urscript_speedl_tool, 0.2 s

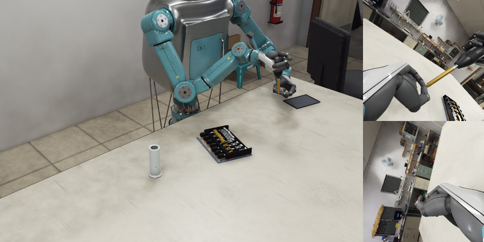R 428 508 1423, 96 -25 -13, -1 42 -91, 0, tips 36 63 103, 19 34 72, 6 34 71. L 409 697 1508, -68 19 -71, -73 -8 68, 0, tips 18 -41 106, 19 -53 107, 6 -45 63. Base. Camera 823, 0 48 88, 100 0 0

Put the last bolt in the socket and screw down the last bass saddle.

speedl(in_tool([0.000, 0.000, 0.000, 0.00, 0.00, 0.00]), a=5) # right
rq_move(255) # right
set_thumb([0.000, 0.000, 0.000]) # right
set_index([0.000, 0.000, 0.000]) # right
set_middle([0.000, 0.000, 0.000]) # right
speedl(in_tool([0.002, 0.003, -0.006, 0.07, -0.32, -0.22]), a=5) # left
rq_move(255) # left
set_thumb([0.000, 0.000, 0.000]) # left
set_index([0.000, 0.000, 0.000]) # left
set_middle([0.000, 0.000, 0.000]) # left
set_base([0.000, 0.000, 0.00])
